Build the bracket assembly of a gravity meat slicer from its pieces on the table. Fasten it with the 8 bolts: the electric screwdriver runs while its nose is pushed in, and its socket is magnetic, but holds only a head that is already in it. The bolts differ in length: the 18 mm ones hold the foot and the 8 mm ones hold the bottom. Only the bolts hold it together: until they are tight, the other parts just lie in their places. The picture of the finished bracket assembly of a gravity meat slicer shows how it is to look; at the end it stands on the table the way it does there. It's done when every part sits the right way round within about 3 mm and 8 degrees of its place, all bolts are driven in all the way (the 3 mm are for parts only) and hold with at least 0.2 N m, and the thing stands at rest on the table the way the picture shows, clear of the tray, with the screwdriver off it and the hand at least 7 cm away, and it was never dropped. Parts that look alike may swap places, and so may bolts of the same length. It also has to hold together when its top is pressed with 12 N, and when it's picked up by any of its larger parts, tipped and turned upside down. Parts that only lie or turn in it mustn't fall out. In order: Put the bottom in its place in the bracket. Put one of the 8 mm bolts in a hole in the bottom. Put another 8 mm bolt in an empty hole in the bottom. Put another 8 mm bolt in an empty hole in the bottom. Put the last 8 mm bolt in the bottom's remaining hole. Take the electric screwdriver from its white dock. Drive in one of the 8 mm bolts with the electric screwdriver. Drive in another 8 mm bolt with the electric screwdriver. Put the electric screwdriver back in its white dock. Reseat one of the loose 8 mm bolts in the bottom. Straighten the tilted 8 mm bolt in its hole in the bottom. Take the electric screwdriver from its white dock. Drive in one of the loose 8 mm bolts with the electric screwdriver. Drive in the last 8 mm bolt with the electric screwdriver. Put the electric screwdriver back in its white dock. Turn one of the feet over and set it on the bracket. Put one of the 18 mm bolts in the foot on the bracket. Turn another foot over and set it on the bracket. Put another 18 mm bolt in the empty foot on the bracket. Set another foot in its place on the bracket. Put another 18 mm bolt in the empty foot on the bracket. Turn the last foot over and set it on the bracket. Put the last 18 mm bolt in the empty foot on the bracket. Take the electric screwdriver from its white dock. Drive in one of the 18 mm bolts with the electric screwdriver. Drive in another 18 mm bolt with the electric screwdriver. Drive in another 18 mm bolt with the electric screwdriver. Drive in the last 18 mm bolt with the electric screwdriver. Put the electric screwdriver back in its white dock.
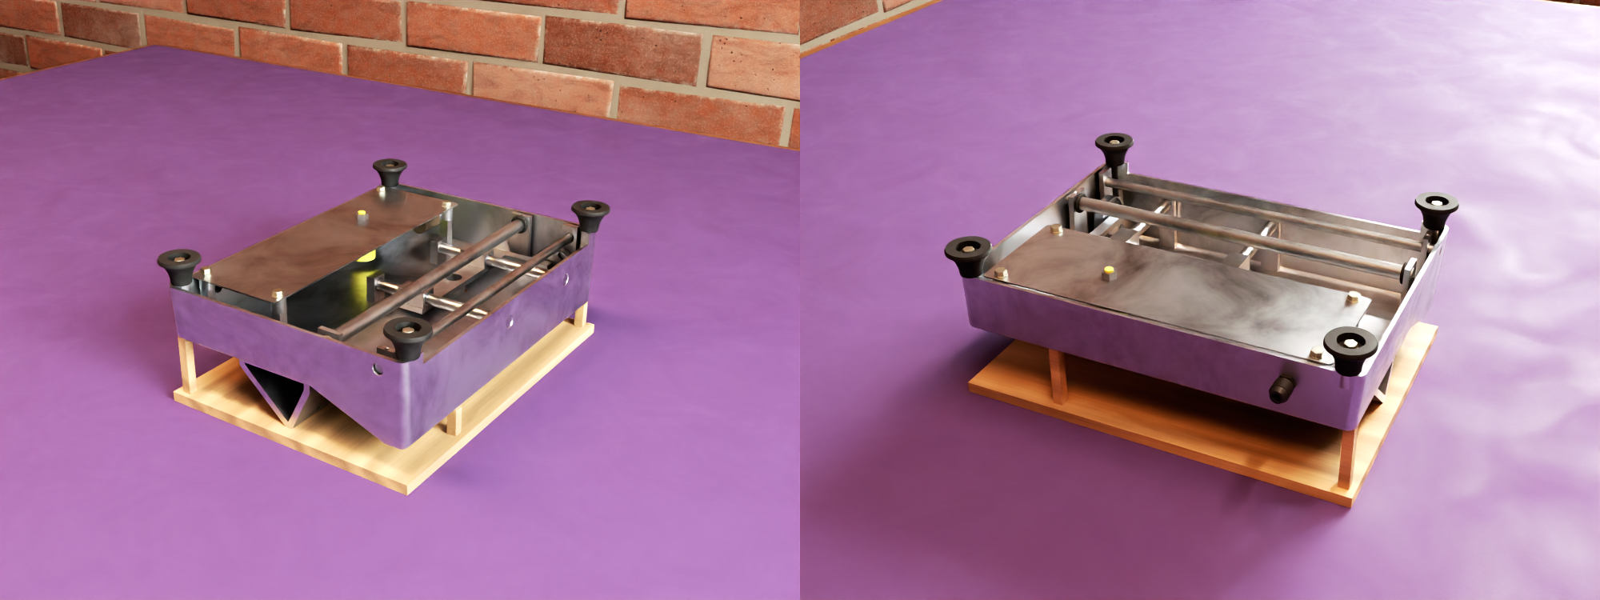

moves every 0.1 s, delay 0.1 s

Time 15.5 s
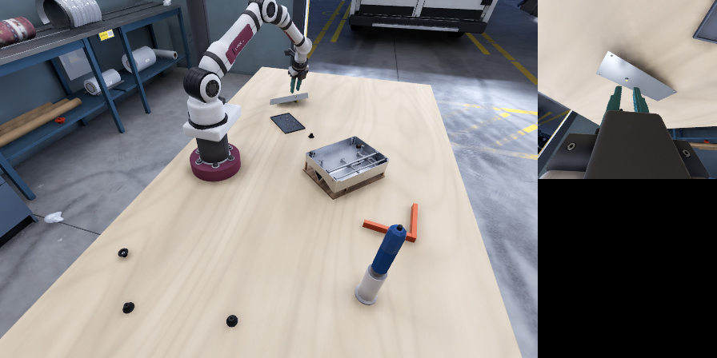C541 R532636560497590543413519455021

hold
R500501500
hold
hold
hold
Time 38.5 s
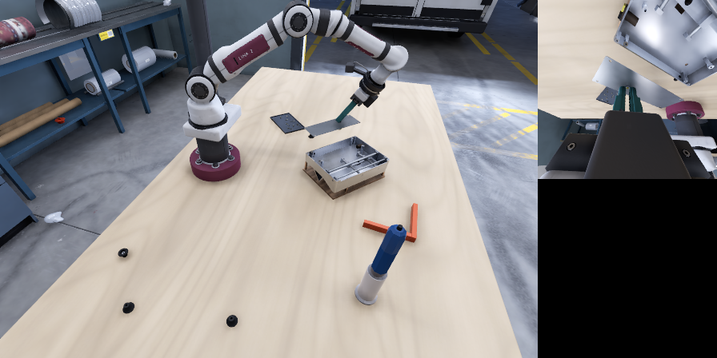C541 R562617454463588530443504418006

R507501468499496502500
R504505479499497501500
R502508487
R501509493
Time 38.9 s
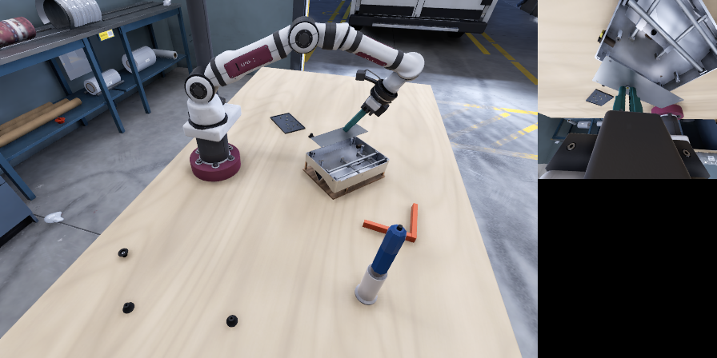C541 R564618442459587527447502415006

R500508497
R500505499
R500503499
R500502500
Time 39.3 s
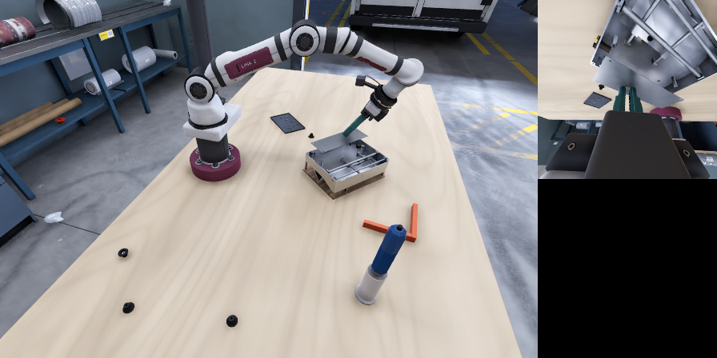C541 R564621441459587527447502415006

R500502501
R500502501
hold
hold
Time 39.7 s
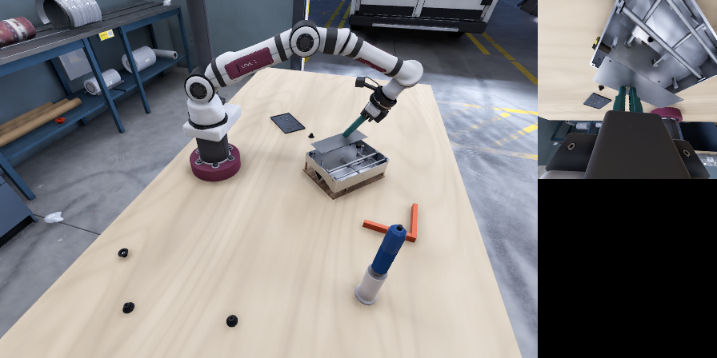C541 R564622441459587527447502415006

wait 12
R500501500
R500503500499500501500
R501504500
R501504500
R501504500
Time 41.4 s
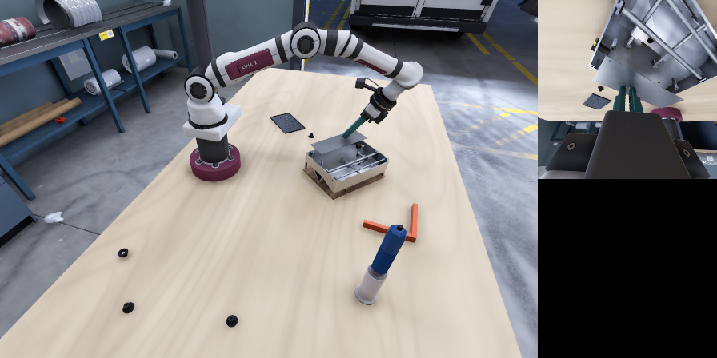C541 R564623441459587526447501415006

R500505500
R500505500
R500506500
R500506500
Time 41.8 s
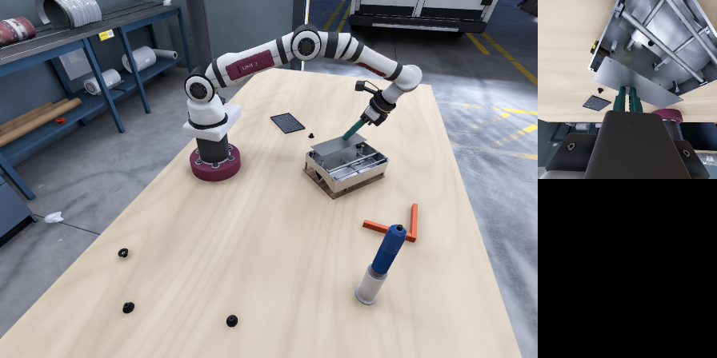C541 R564626441459587526447501415006

R500506500
R500506500
R500506500
R500506500
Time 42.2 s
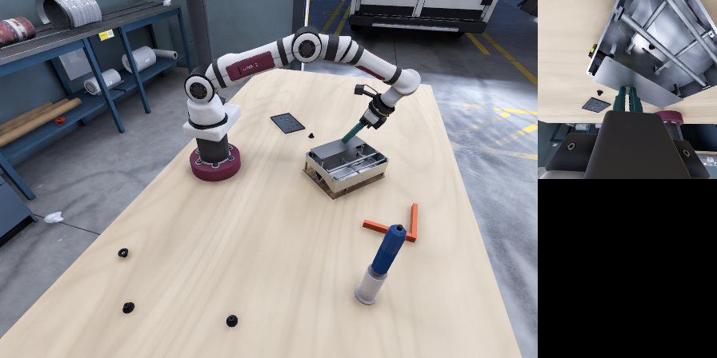C541 R564628441459587526447501415006

R500504500
R500502500
hold
hold
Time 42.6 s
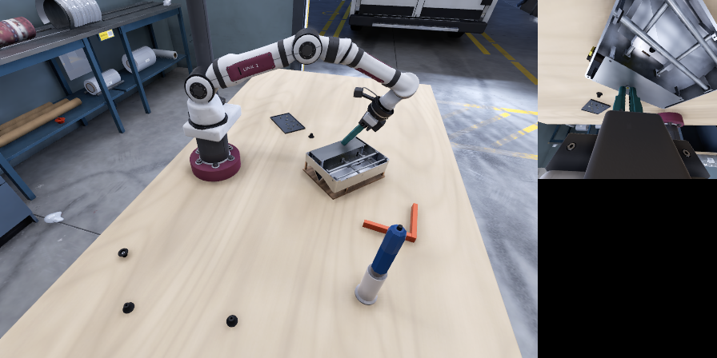C541 R564630441459587526447501415006

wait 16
R500501500
hold
R500501500
R500501500
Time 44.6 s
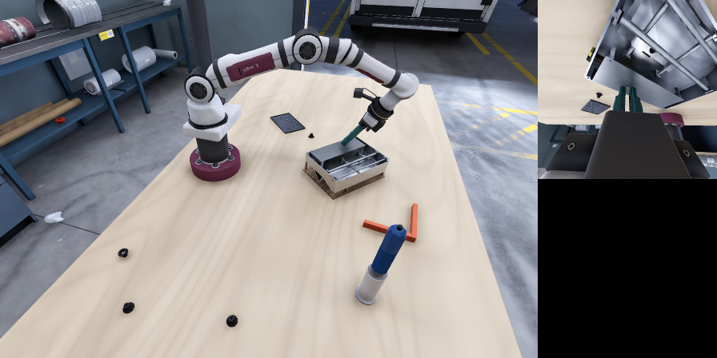C541 R564630441459587526447501415006

R500501500
hold
R500501500
hold
hold
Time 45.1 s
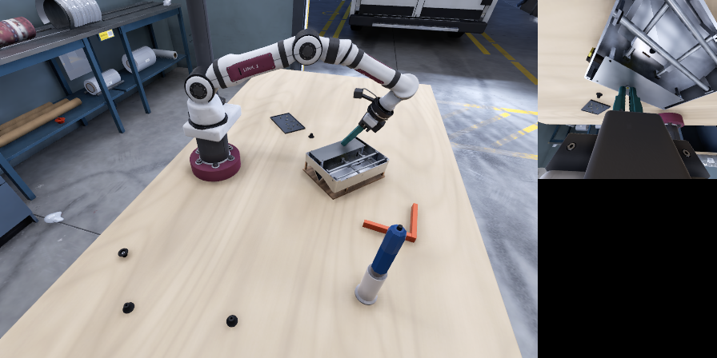C541 R564630441459587526447501415006

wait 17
R500500500
hold
R500500500500499500515
R500499500500499500509
hold
hold
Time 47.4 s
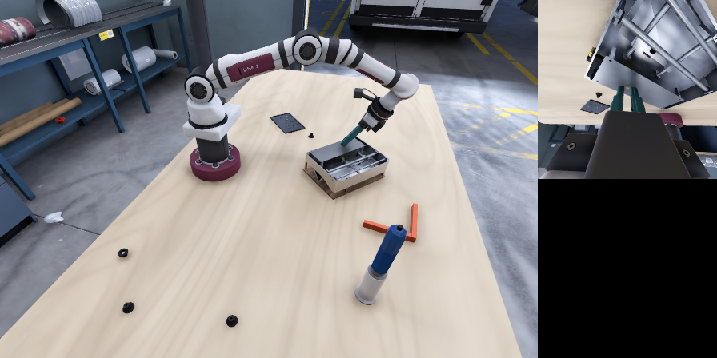C541 R564630441458587526448501414015

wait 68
R500499500
R500496501
R501493501
R501490500
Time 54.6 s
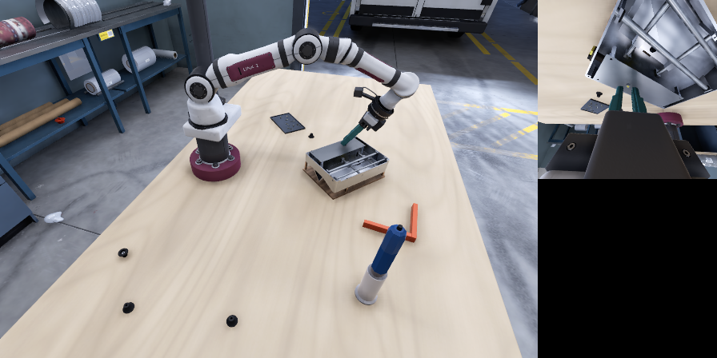C541 R564629441458587526448501414015

R500486501
R497483505500499499505
R492488516499495497500
R487496528499491494500
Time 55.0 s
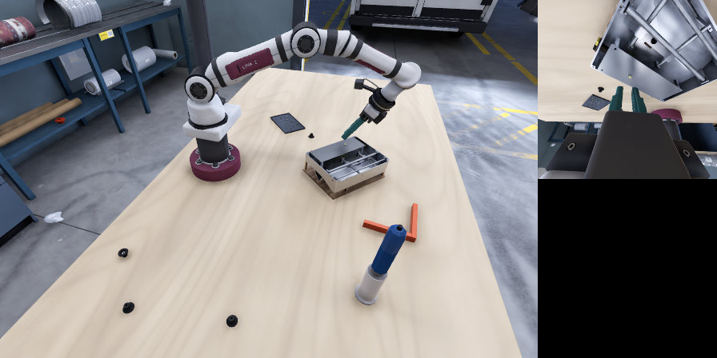C541 R564623443459588525449501414015

R482504540499488492500
R480508548498486490500
R479510549498485489500
R479511548499485489500
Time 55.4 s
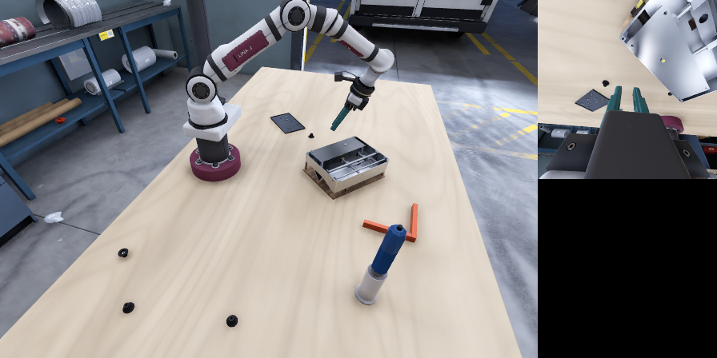C541 R555626463469594514469504405020

R478512547499485490500
R478513547499485490500
R477514548499485489500
R477514549499485489500
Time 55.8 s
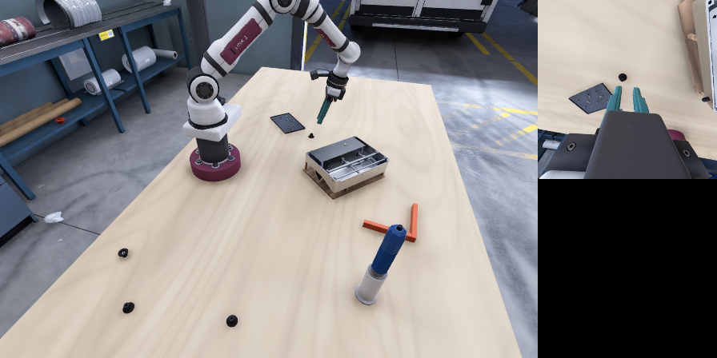C541 R547631480479598507488505401020

R478512550499485490500
R479510549499485490500
R482508543499487491500
R486507535500489492500
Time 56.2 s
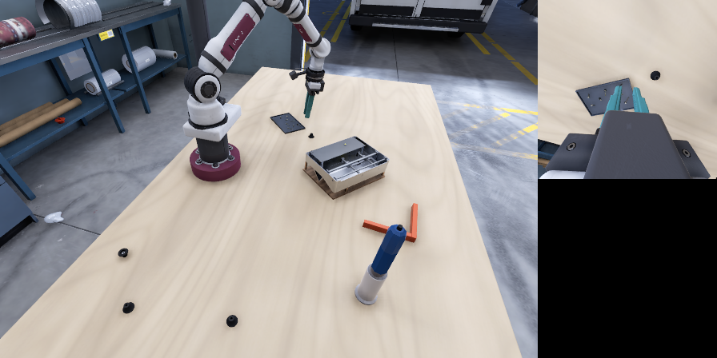C541 R537636502495600501513502401020

R490507526500492495500
R492508519500494497500
R495509512501497498500
R497509506501499499500
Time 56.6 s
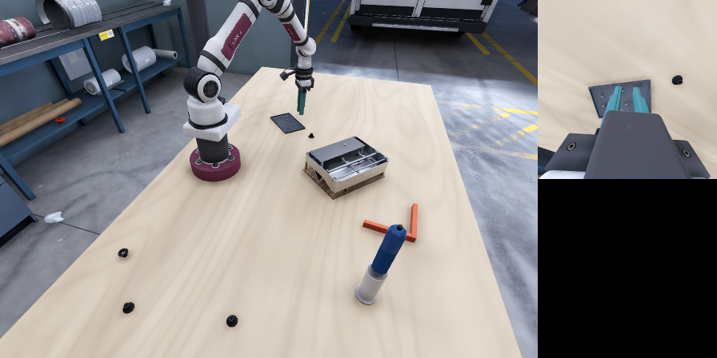C541 R534639511500600500521500402020

R499508503
R499506501
R500505500
R500504500
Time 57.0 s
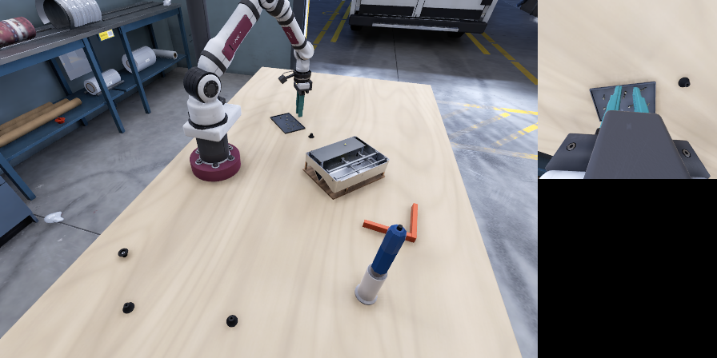C541 R533642512501600501522501402020

hold
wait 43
R500499501
R499493501
R496488502500502499500
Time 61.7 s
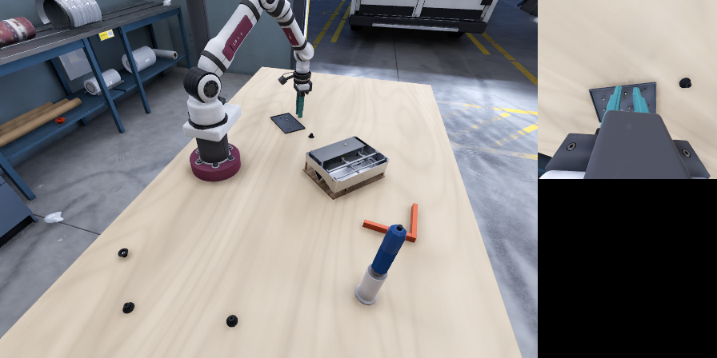C541 R533642512501600501522501402020

R490490507500506498500
R484494513500511498500
R477497519500515497500
R474499521500517496500
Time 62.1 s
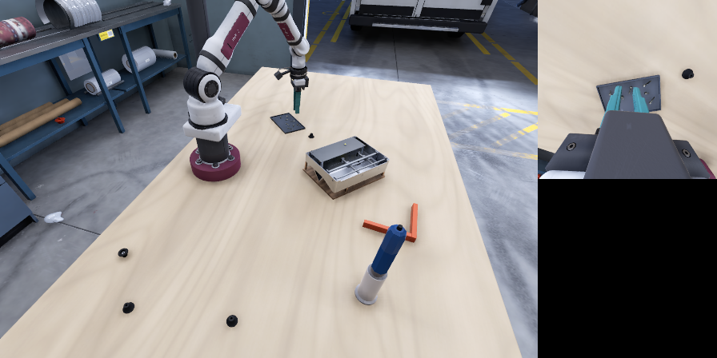C541 R529639515503600501513501401020

R477506518501515497500
R485513513501510498500
R492515507500506500500
R497514503
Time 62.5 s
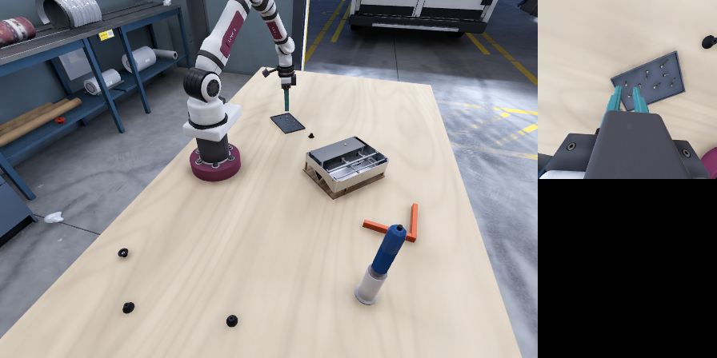C541 R520641522508600500493501400020

R500511501
R501508500501500500500
R500505500
R500504500
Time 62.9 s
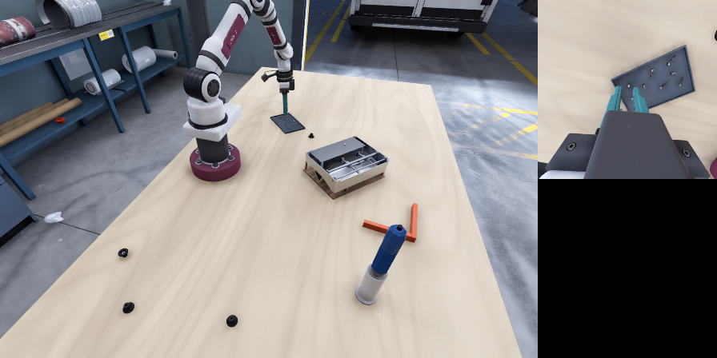C541 R520646523508600500491501400020

R500503500
hold
hold
R500501500
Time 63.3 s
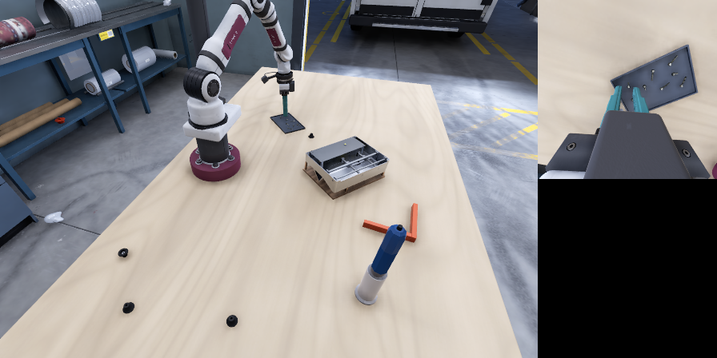C541 R520647523508600500491501400020

hold
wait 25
R500501500500499500490
R499501499500494500500
R499502498500491500500
